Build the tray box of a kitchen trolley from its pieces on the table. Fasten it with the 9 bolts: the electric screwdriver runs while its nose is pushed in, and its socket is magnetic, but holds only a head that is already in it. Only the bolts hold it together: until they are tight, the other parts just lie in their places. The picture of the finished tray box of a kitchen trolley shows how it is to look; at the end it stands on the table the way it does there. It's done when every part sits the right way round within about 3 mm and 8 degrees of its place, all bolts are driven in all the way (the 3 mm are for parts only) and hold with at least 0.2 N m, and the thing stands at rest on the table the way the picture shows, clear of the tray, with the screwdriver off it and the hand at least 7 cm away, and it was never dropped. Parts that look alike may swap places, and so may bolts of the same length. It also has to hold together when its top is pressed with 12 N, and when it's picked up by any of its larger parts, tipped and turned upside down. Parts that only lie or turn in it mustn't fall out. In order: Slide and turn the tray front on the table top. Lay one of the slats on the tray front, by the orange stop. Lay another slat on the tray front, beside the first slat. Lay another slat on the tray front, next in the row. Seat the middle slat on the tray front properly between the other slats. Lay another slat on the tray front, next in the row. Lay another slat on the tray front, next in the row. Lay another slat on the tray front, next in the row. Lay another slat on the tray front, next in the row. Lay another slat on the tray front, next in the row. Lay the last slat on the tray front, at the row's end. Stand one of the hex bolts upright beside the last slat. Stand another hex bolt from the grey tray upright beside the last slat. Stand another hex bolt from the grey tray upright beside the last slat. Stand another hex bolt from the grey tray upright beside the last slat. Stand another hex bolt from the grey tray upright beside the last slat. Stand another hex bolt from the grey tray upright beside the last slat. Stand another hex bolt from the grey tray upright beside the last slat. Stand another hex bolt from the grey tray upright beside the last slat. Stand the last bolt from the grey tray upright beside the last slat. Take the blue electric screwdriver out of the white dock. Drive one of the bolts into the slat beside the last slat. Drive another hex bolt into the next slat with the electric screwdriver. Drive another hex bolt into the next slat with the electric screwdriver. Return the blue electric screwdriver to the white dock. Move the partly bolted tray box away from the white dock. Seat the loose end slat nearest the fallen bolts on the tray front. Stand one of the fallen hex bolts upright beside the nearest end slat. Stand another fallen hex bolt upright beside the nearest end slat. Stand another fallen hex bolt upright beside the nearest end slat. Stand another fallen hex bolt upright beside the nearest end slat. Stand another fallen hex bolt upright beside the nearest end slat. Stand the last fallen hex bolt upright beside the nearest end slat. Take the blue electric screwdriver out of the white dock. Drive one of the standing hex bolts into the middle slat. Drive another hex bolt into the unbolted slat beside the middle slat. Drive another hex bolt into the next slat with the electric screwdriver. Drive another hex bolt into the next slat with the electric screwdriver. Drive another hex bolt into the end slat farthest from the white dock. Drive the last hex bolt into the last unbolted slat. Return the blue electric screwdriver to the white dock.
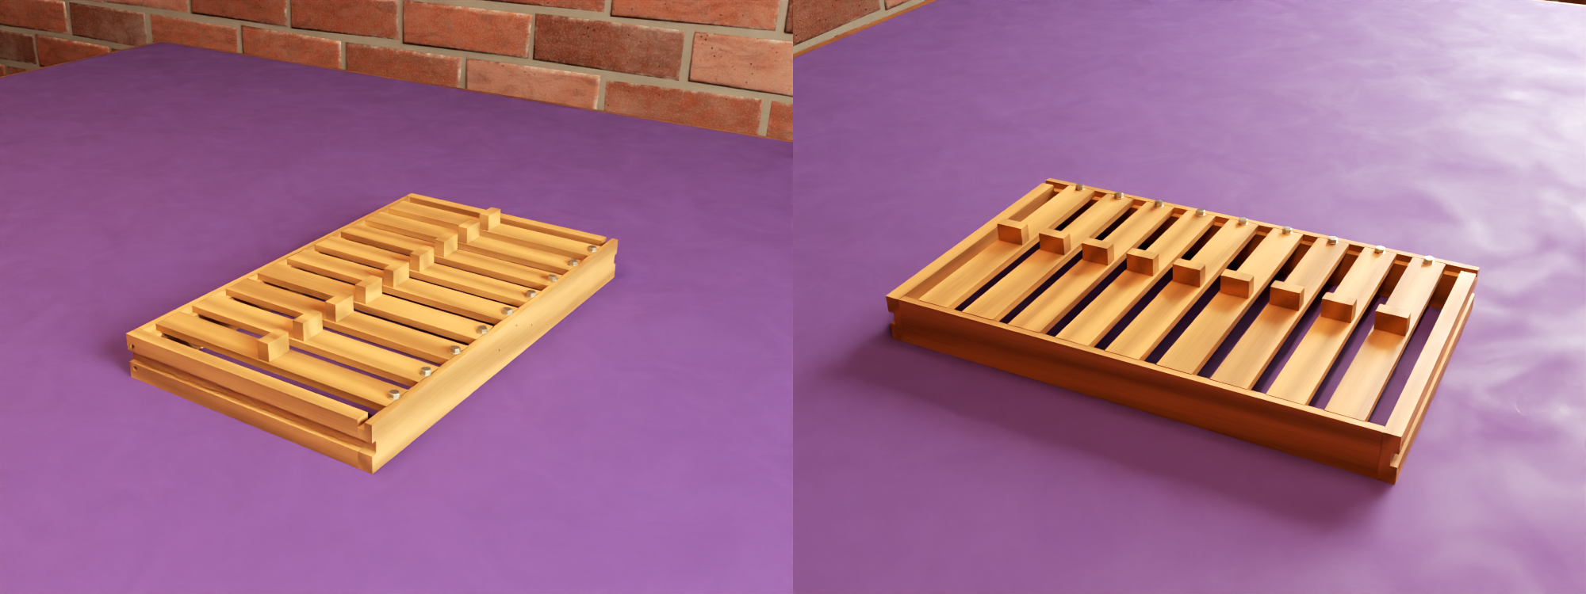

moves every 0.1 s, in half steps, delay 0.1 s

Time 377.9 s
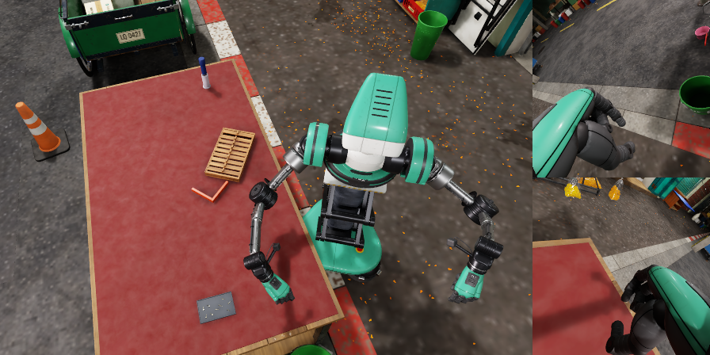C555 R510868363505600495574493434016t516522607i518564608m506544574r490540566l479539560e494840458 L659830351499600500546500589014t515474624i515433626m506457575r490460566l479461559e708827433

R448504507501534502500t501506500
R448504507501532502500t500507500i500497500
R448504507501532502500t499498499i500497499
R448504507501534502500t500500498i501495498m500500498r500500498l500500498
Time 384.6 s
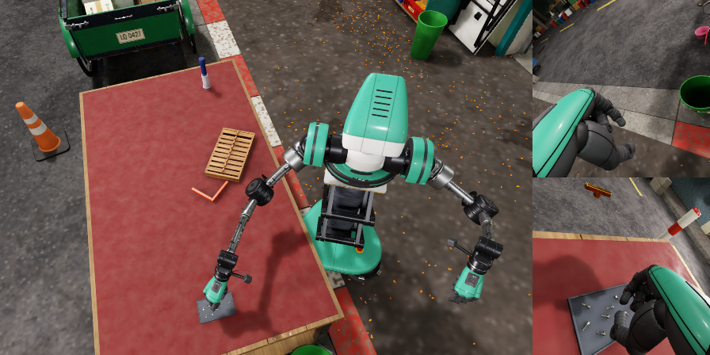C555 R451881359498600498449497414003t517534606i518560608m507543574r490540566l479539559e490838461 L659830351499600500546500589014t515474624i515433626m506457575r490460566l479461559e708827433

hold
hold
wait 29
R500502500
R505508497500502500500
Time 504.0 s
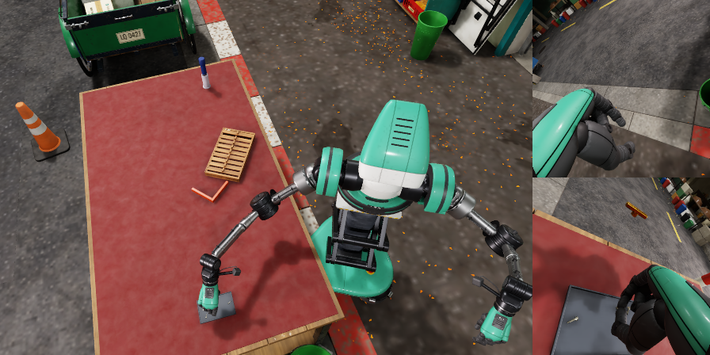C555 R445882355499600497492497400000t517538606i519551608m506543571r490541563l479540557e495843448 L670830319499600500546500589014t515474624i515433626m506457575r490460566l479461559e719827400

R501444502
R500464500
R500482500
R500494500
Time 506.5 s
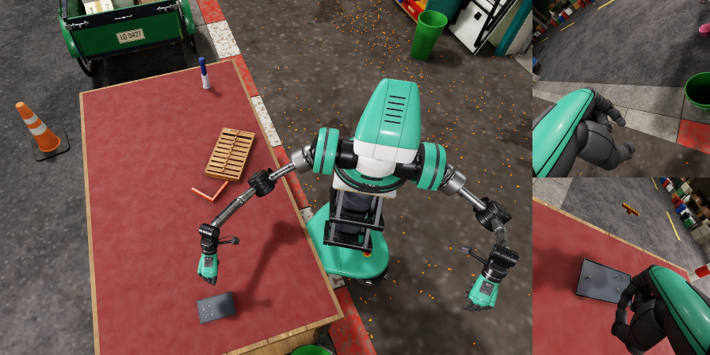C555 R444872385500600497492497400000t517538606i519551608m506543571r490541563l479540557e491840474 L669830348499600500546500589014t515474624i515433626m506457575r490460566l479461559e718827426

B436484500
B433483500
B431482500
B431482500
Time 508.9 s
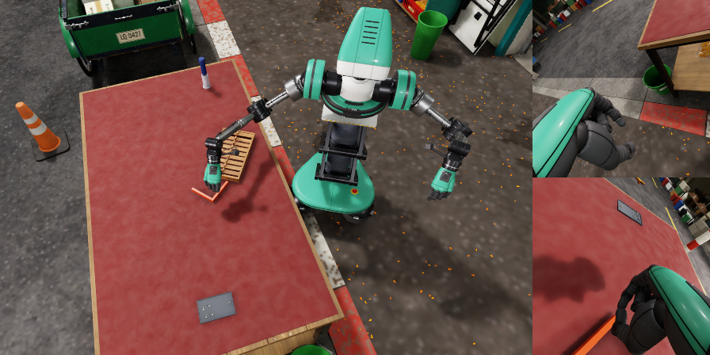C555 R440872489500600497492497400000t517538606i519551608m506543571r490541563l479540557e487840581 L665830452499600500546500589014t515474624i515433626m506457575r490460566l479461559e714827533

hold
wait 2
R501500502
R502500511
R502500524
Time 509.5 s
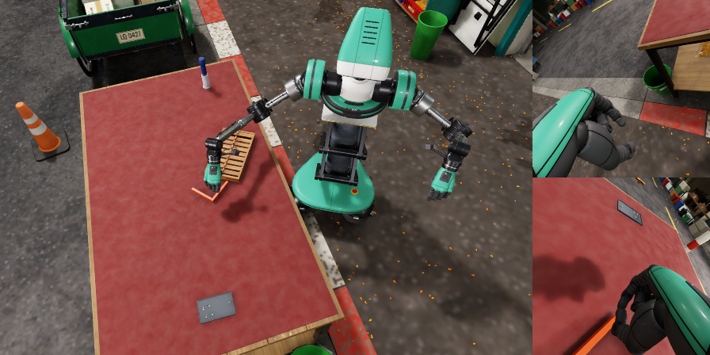C555 R440872489500600497492497400000t517538606i519551608m506543571r490541563l479540557e487840581 L665830452499600500546500589014t515474624i515433626m506457575r490460566l479461559e714827533

R503502545497502499500
R506502566495504499500
R510504585495504499500
R511504595497504499500
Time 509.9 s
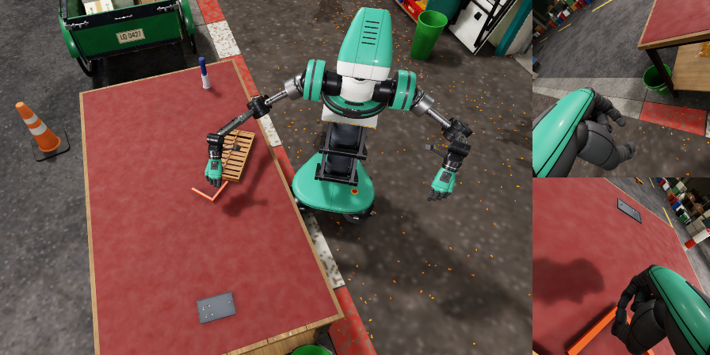C555 R441872498500600495490495401000t517538606i519551608m506543571r490541563l479540557e486842593 L665830452499600500546500589014t515474624i515433626m506457575r490460566l479461559e713827533

R511506600497504499500
R512506601496504498500
R511506602496504498500
R508504602497504499500
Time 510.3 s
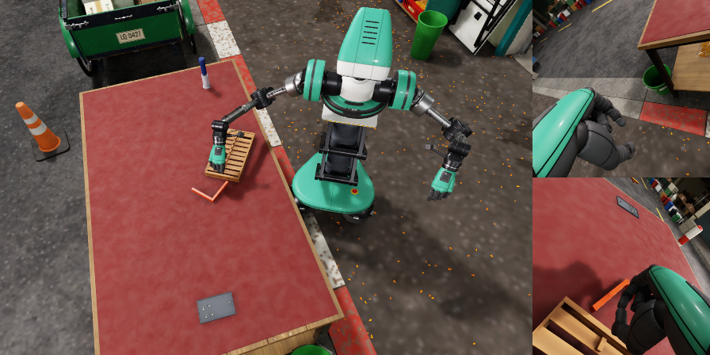C555 R443873518500600491487491401000t517538606i519551608m506543571r490541563l479540557e491848613 L665830452499600500546500589014t515474624i515433626m506457575r490460566l479461559e714827533

R508506602497504499500
R509508603496504498500
R510508605496504498500
R512506604496504498500
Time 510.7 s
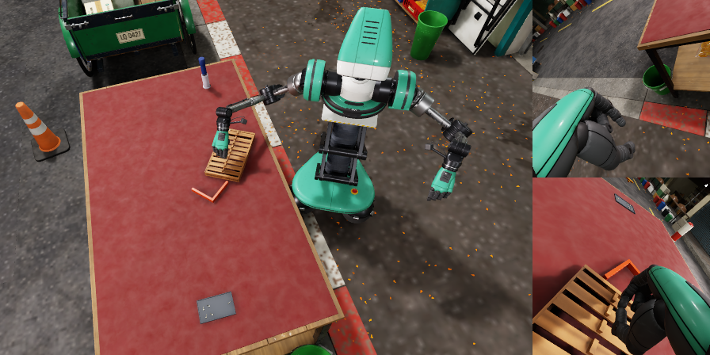C555 R445874540499599487484487402000t517538606i519551607m506543571r490541563l479540557e503855627 L665830452499600500546500589014t515474624i515433626m506457575r490460566l479461559e714827533

R511506602496504498500
R511506602497504499500
R511508602497504499500
R511508602495504499500
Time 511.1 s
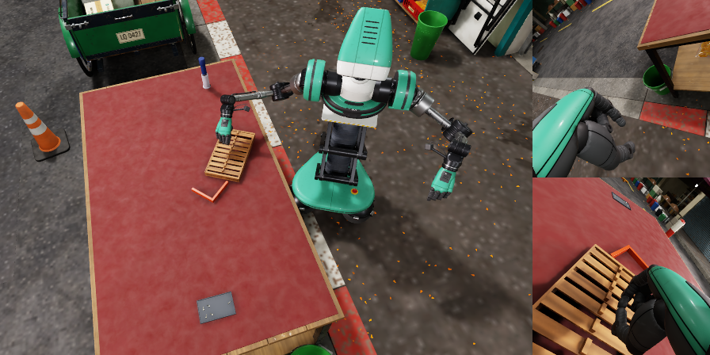C555 R447875562499599484481484403000t517538606i519551607m506543571r490541563l479540557e516859637 L665830452499600500546500589014t515474624i515433626m506457575r490460566l479461559e714827533

R511510600495504499500
R510512593496504498500
R507516577497502499500
R506522559497502499500
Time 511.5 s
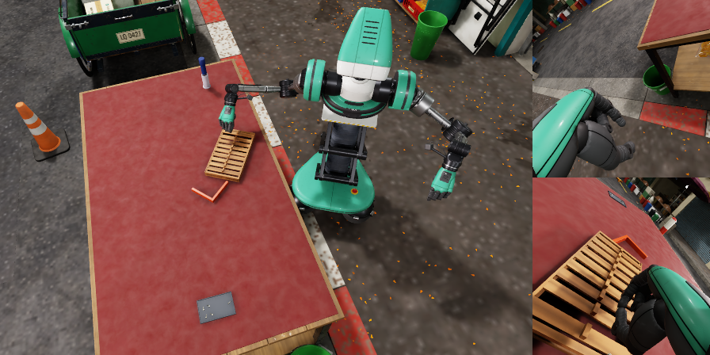C555 R449877584498598480477480405000t517538606i519551607m506543571r490541563l479540557e527860644 L665830452499600500546500589014t515474624i515433626m506457575r490460566l479461559e714827533

R504526535
R502524515
R500518504
R500512500
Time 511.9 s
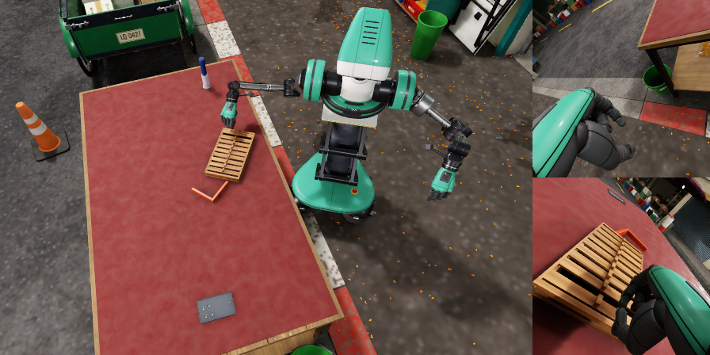C555 R450882592498598479476479405000t517538606i519551607m506543571r490541563l479540557e531861645 L665830452499600500546500589014t515474624i515433626m506457575r490460566l479461559e714827533

R502506499
hold
R500500500
hold
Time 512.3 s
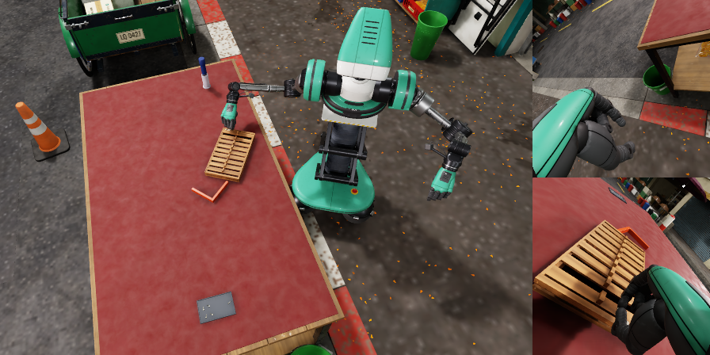C555 R450883592498598479476479405000t517538606i519551607m506543571r490541563l479540557e532861645 L665830452499600500546500589014t515474624i515433626m506457575r490460566l479461559e714827533

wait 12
R500502500
R500508500
R500512500
R499514498
R499512498
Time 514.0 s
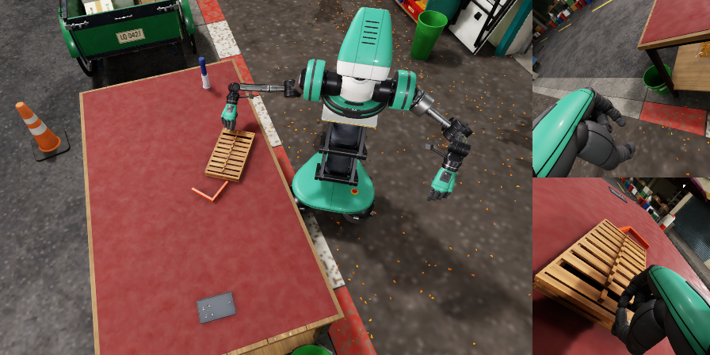C555 R450885592498598479476479405000t517538606i519551607m506543571r490541563l479540557e532861644 L665830452499600500546500589014t515474624i515433626m506457575r490460566l479461559e714827533

R500510500
hold
hold
hold
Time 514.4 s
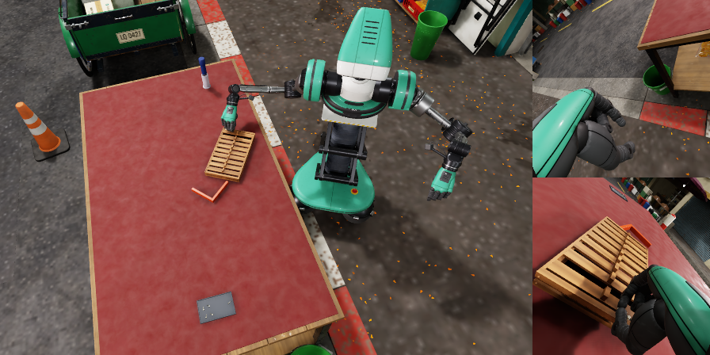C555 R450887592498598479476479405000t517538606i519551607m506543571r490541563l479540557e533862644 L665830452499600500546500589014t515474624i515433626m506457575r490460566l479461559e714827533

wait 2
R500500500
R500502500
R500504500
hold
R500502500
R500502500
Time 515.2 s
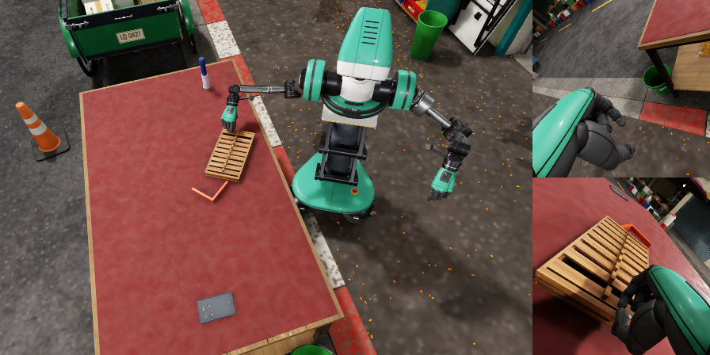C555 R450888592498598479476479405000t517538606i519551607m506543571r490541563l479540557e533862644 L665830452499600500546500589014t515474624i515433626m506457575r490460566l479461559e714827533

R500502500
R500502500
hold
R500502500
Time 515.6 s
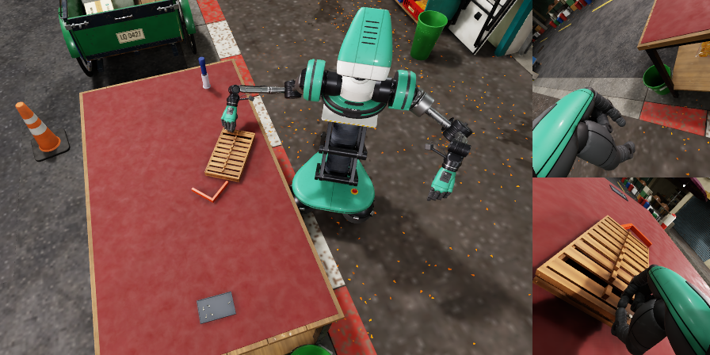C555 R450888592498598479476479405000t517538606i519551607m506543571r490541563l479540557e533862644 L665830452499600500546500589014t515474624i515433626m506457575r490460566l479461559e714827533

R500502500
R500502500
R500502500
R500500500
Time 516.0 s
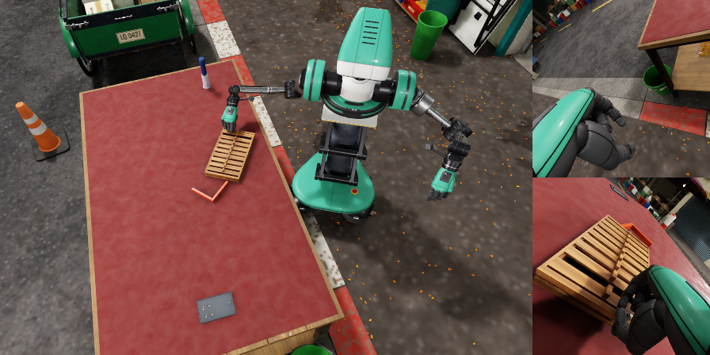C555 R450889592498598479476479405000t517538606i519551607m506543571r490541563l479540557e533862644 L665830452499600500546500589014t515474624i515433626m506457575r490460566l479461559e714827533

hold
hold
hold
hold
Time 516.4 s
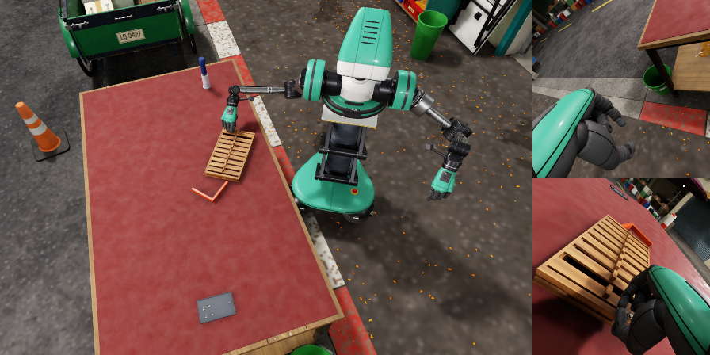C555 R450889592498598479476479405000t517538606i519551607m506543571r490541563l479540557e533862644 L665830452499600500546500589014t515474624i515433626m506457575r490460566l479461559e714827533

hold
hold
hold
Ri500499500
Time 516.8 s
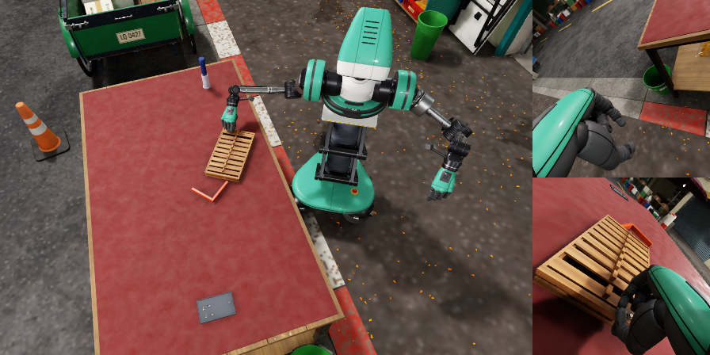C555 R450889592498598479476479405000t517538606i519551607m506543571r490541563l479540557e533862644 L665830452499600500546500589014t515474624i515433626m506457575r490460566l479461559e714827533

Rt500499500i500501500
Rt500498500i500502500
Rt500497500i500503500
hold
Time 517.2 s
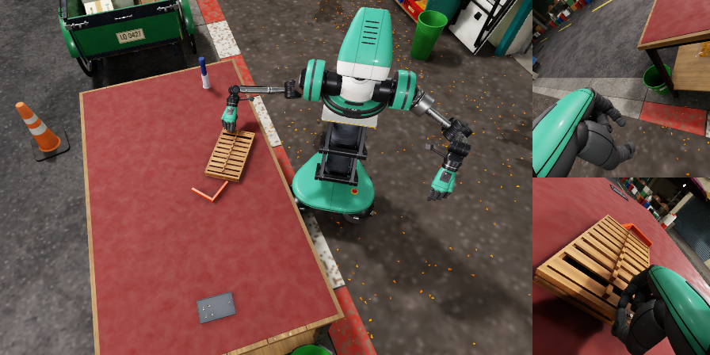C555 R450889592498598479476479405000t517538605i519553607m506543571r490541563l479540557e533862644 L665830452499600500546500589014t515474624i515433626m506457575r490460566l479461559e714827533

hold
hold
hold
Rt500499501
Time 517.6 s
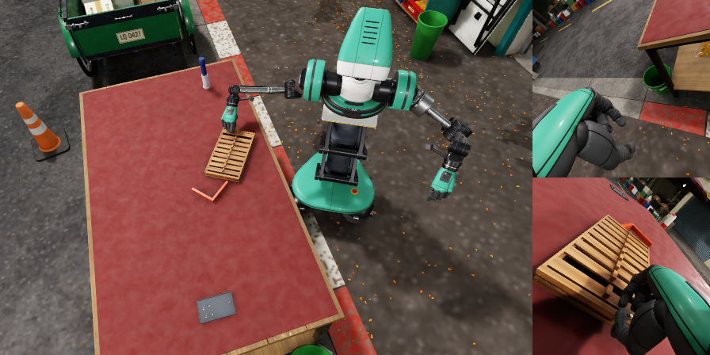C555 R450889592498598479476479405000t517536605i519554608m506543571r490541563l479540557e533862644 L665830452499600500546500589014t515474624i515433626m506457575r490460566l479461559e714827533

Rt500498501
hold
R500498500
R500496500
R498490501
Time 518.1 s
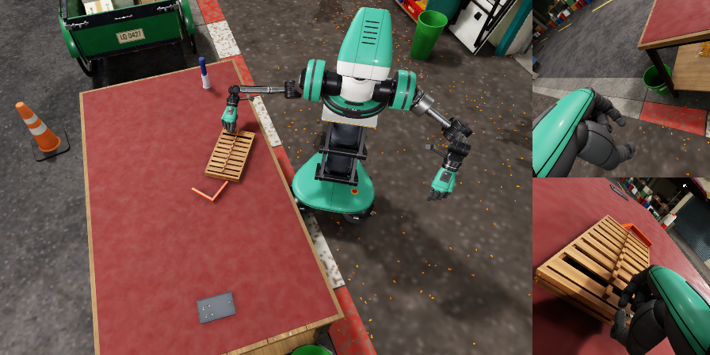C555 R450888592498598479476479405000t517535606i519554608m506543571r490541563l479540557e533862644 L665830452499600500546500589014t515474624i515433626m506457575r490460566l479461559e714827533

R497482502i499504500m500500501r500500501l500500501
R490462503i499505500m500500502r500500502l500500502
R480440505m500500502
R478438506m500500502
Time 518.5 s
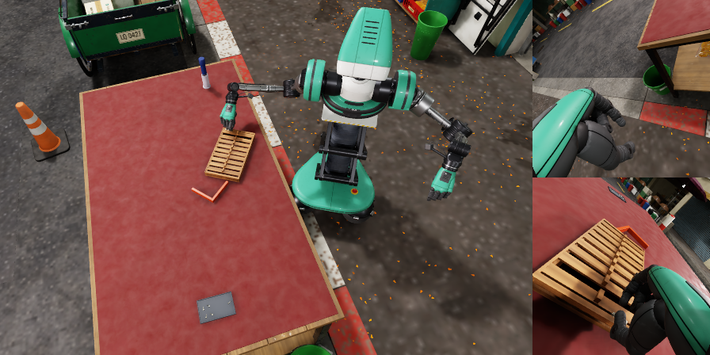C555 R448882592498598479476479405002t517534606i519558608m506543573r490541565l479540558e531861644 L665830452499600500546500589014t515474624i515433626m506457575r490460566l479461559e714827533

R482450506r500499501l500499501
R490470503
hold
R500498500
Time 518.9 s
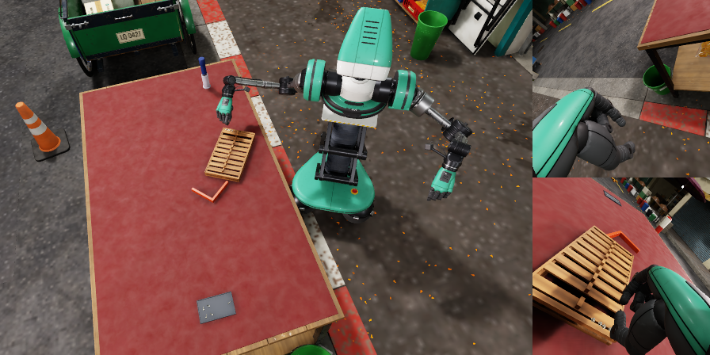C555 R445873593498598479476479405002t517534606i518559608m506543574r490540566l479539559e525858646 L665830452499600500546500589014t515474624i515433626m506457575r490460566l479461559e714827533

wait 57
B501500500
B503501500
B507502500
B512503500
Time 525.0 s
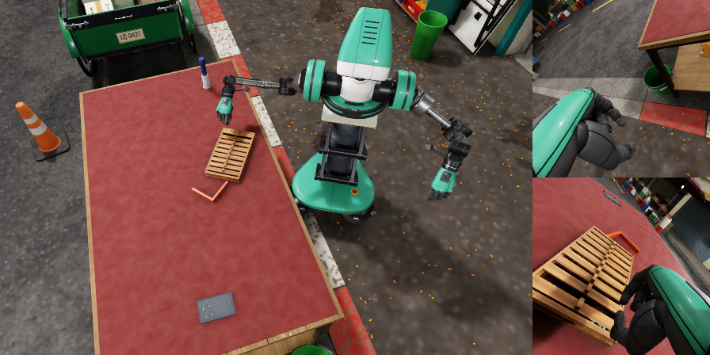C555 R445873592498598479476479405002t517534606i518559608m506543574r490540566l479539559e525858645 L665830451499600500546500589014t515474624i515433626m506457575r490460566l479461559e714827533

B516504500
B519505500
B522506500
B526506500
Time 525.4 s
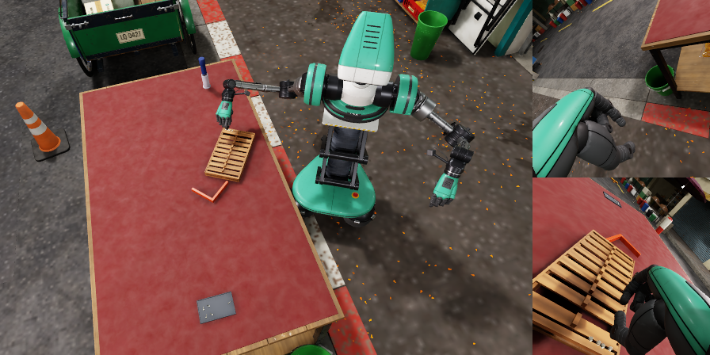C555 R446873585498598479476479405002t517534606i518559608m506543574r490540566l479539559e525858638 L665830444499600500546500589014t515474624i515433626m506457575r490460566l479461559e714827526

B530507501
B533508501
B535509500
B538510500
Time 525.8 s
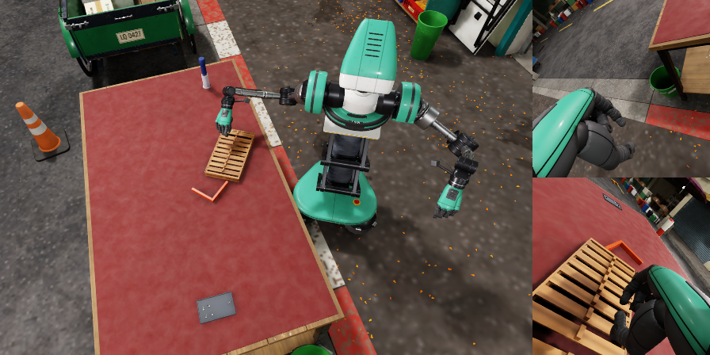C555 R446873571498598479477479405002t517534606i518559608m506543574r490540566l479539559e526858625 L665830430499600500546500589014t515474624i515433626m506457575r490460566l479461559e714827513

B541511500
B543511500
B544511501
B545511501
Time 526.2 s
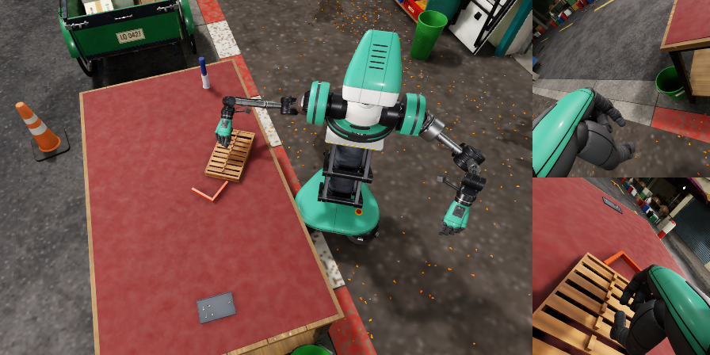C555 R447873552498598479477479405002t517534606i518559608m506543574r490540566l479539559e526858607 L667830411499600500546500589014t515474624i515433626m506457575r490460566l479461559e715827495

B547512500
B548512500
B548512500
B548512501
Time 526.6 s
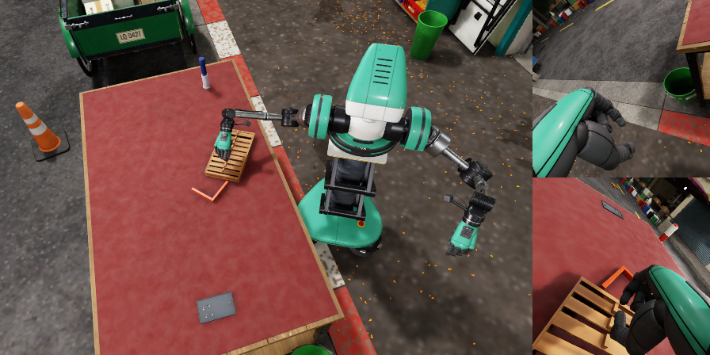C555 R448873531498598479477479405002t517534606i518559608m506543574r490540566l479539559e527858586 L668830391499600500545500589014t515474624i515433626m506457575r490460566l479461559e716827475

B549512501
B548512500
B547512500
B546512501
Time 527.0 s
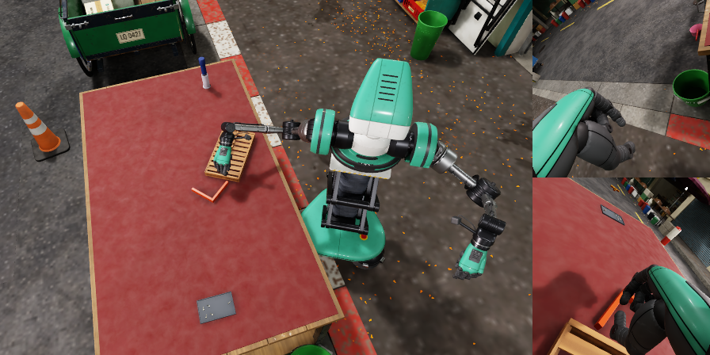C555 R448873509498598479477479405002t517534606i518559608m506543574r490540566l479539559e528858565 L668830369499600500545500589014t515474624i515433626m506457575r490460566l479461559e717827453

B544511501
B542511500
B541510500
B539510500
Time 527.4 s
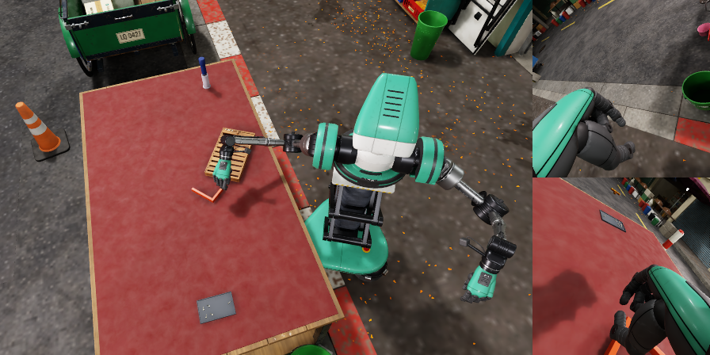C555 R449873489498598479477479405002t517534606i518559608m506543574r490540566l479539559e529858545 L670830350499600500545500589014t515474624i515433626m506457575r490460566l479461559e718827433

B535509500
B532508500
R500498504500500500500 B530507501
R499500503 B527507500
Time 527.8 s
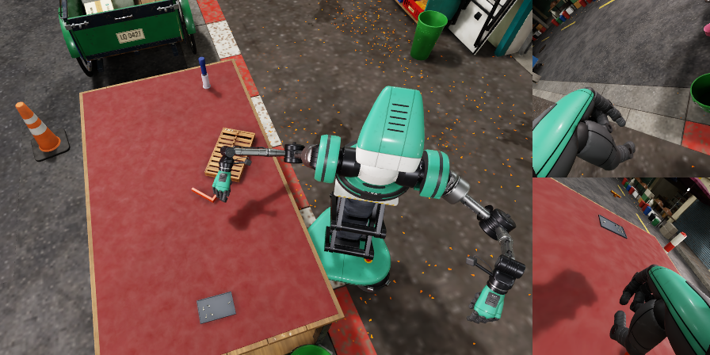C555 R450873474498598479477479405002t517534606i518559608m506543574r490540566l479539559e529858529 L670830334499600500545500589014t515474624i515433626m506457575r490460566l479461559e719827417

B523506500
B519505500
B515504500
B511503500
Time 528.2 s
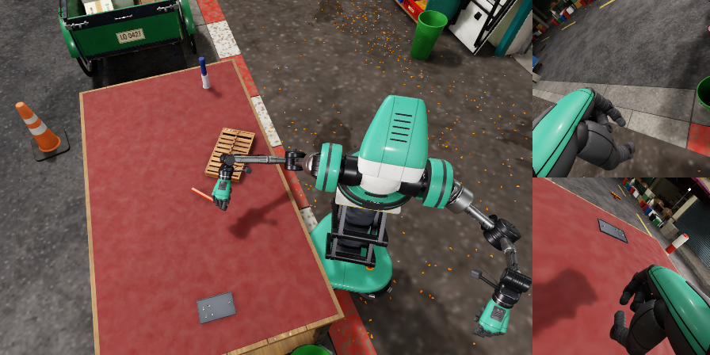C555 R451873464498598479477480405002t517534606i518559608m506543574r490540566l479539559e530858518 L671830324499600500545500589014t515474624i515433626m506457575r490460566l479461559e719827407

B508502500
hold
hold
hold
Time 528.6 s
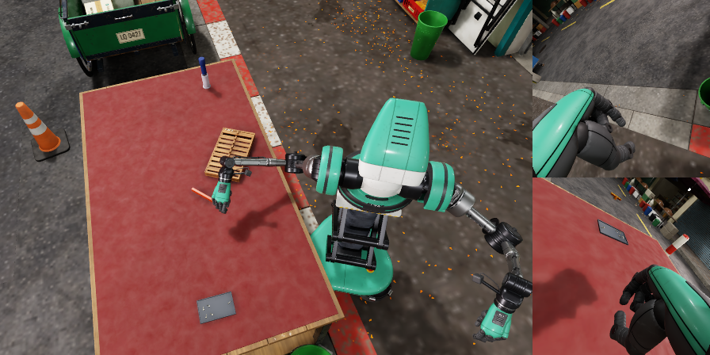C555 R451873461498598479477480405002t517534606i518559608m506543574r490540566l479539559e530857514 L671830321499600500545500589014t515474624i515433626m506457575r490460566l479461559e719827403

hold
hold
hold
hold
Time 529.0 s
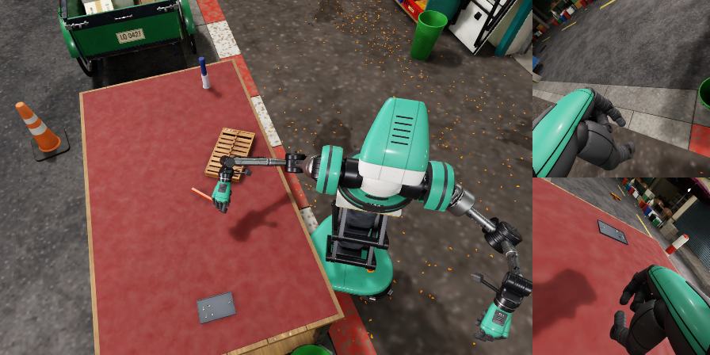C555 R451873461498598479477479405002t517534606i518559608m506543574r490540566l479539559e530857514 L671830322499600500545500589014t515474624i515433626m506457575r490460566l479461559e719827403

hold
hold
hold
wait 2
R499500491500498500500
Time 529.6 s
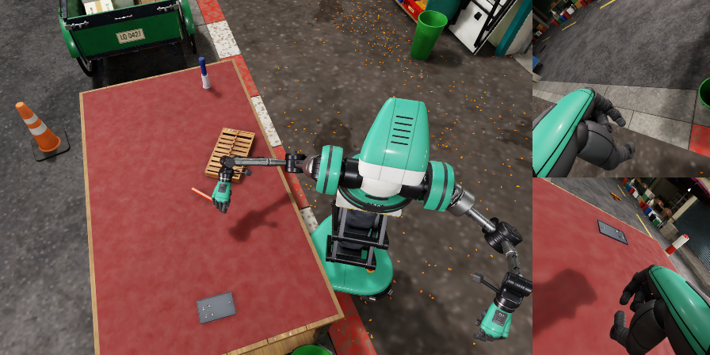C555 R451873461499598479477479405002t517534606i518559608m506543574r490540566l479539559e530858514 L671830322499600500545500589014t515474624i515433626m506457575r490460566l479461559e719827403

R501502478500496500500
R500502456503492501500
R499504434504488500500
R498506416504484500500
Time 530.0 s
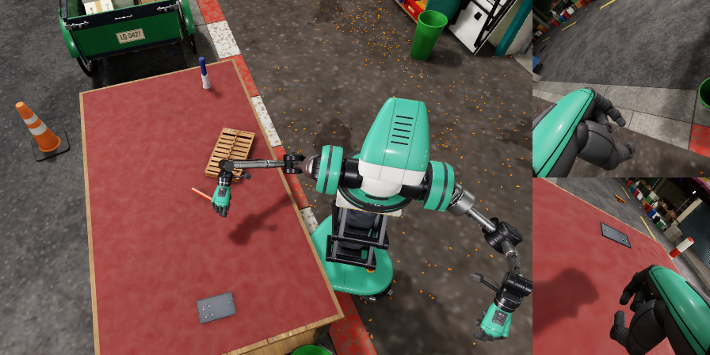C555 R451874454499598480482481404002t517534606i518559608m506543574r490540566l479539559e528858513 L671830322499600500545500589014t515474624i515433626m506457575r490460566l479461559e719827403

R501508405504482500500
R501508398505480501500
R500506396504480502500
R499506394504480502500
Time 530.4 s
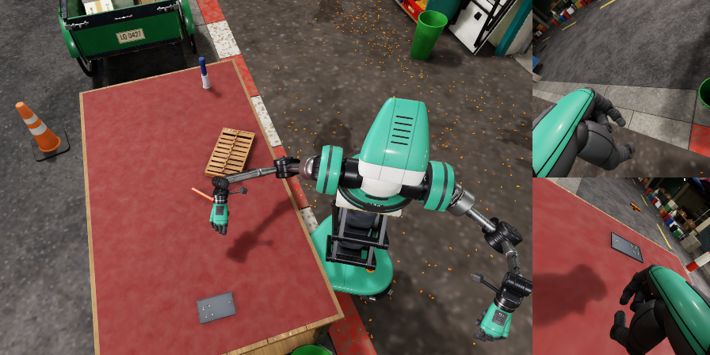C555 R451876434502599485495485401002t517534606i518559608m506543574r490540566l479539559e518856507 L671830322499600500545500589014t515474624i515433626m506457575r490460566l479461559e719827403

R501506393503480501500
R502506395503480501500
R503508397504480502500
R503508394504480502500
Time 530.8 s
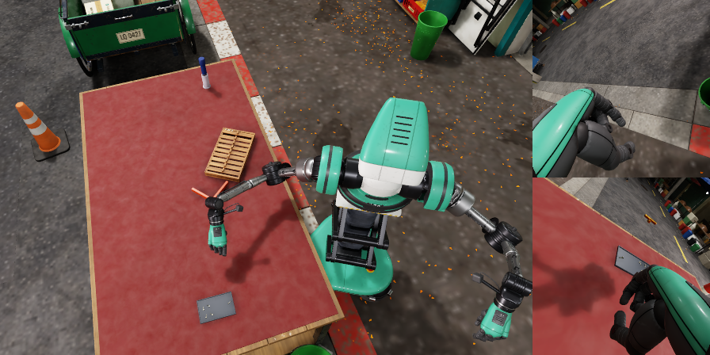C555 R451877411504599489511488401002t517534606i518559608m506543574r490540566l479539559e505852496 L671830322499600500545500589014t515474624i515433626m506457575r490460566l479461559e719827403

R502508392504480502500
R501508393502480503500
R500506396502482503500
R501506398502482503500
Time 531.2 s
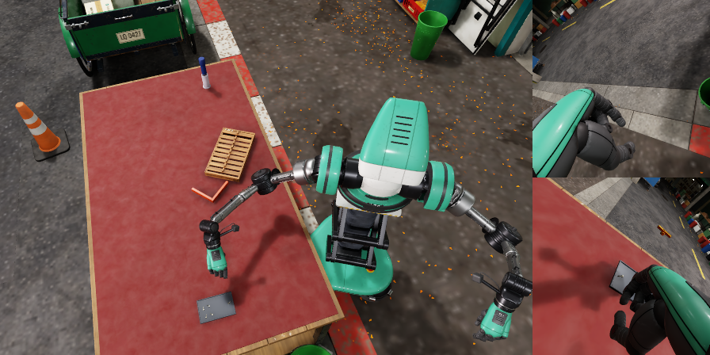C555 R452880388503600493526493404002t517534606i518559608m506543574r490540566l479539559e494845480 L671830322499600500545500589014t515474624i515433626m506457575r490460566l479461559e719827403

R500508401502482503500
R501508405502482503500
R503506413501484502500
R503504434499488503500
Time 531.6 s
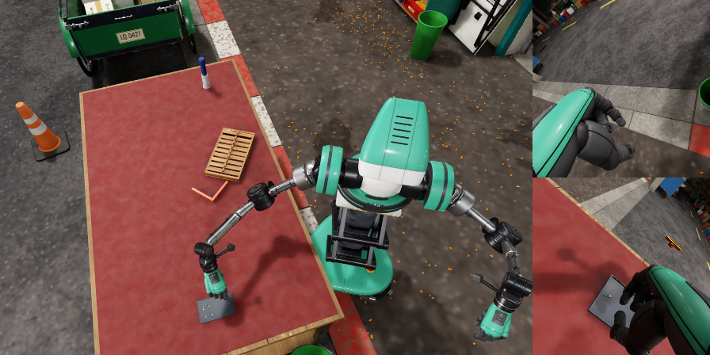C555 R452882368503600497539496408002t517534606i518559608m506543574r490540566l479539559e491840457 L671830322499600500545500589014t515474624i515433626m506457575r490460566l479461559e719827403

R504500454499492503500
R502498476
hold
hold
